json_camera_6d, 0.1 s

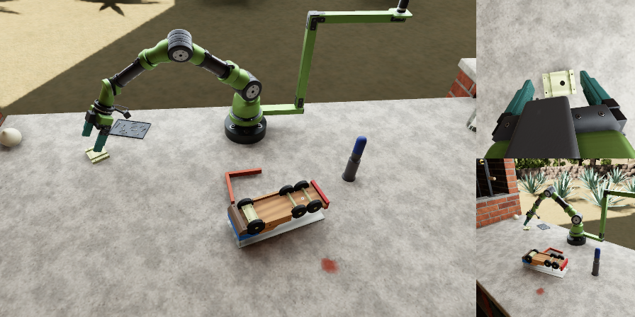R -532 -65 1248, -45 82 35, -63 -57 53, 94. Camera 1685, 1 -70 -71
{"arm": {"position": [-0.532, -0.065, 1.248], "rotation": [-0.639, -0.019, -0.769, -0.627, -0.567, 0.534], "gripper": 0.094}}

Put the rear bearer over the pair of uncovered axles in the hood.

{"arm": {"position": [-0.535, -0.061, 1.256], "rotation": [-0.651, -0.046, -0.757, -0.608, -0.566, 0.557], "gripper": 0.094}}
